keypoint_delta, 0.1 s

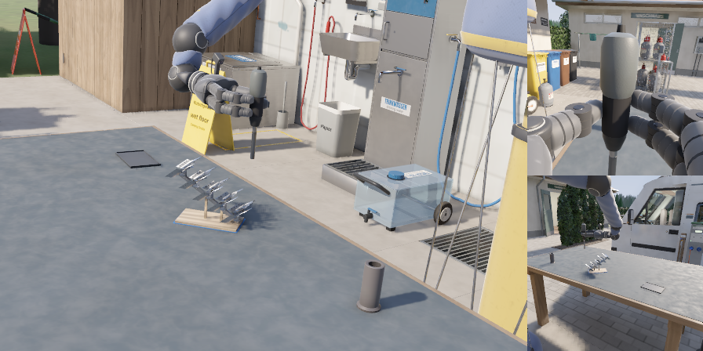R 6 338 1486, 69 4 -73, -73 0 -69, 25, tips 0 -23 177, 15 24 178, -15 24 177. Base. Camera 657, 3 32 95, 100 -8 0

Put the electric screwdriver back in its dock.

R499500499490500490512500511t500521491i500483494m500484494 B460542500
